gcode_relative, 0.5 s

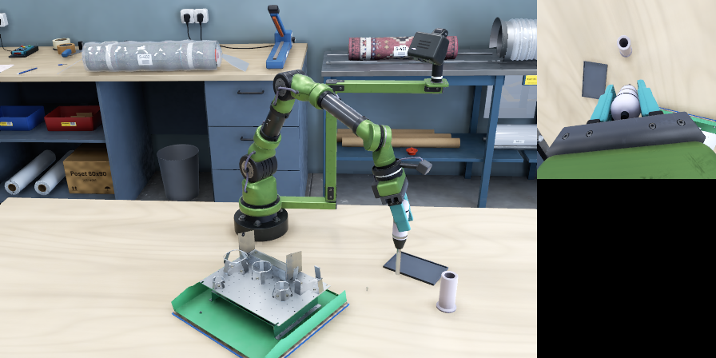R 332 399 223, 8 33 -94, 97 -22 0, 38. Camera 1553 246 907, -90 -13 -42, -12 99 -4

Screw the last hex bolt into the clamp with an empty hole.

G91 G1 X-21.6 Y-72.3 Z-42.7 A-0.5 B0.1 C14.3 S28.3
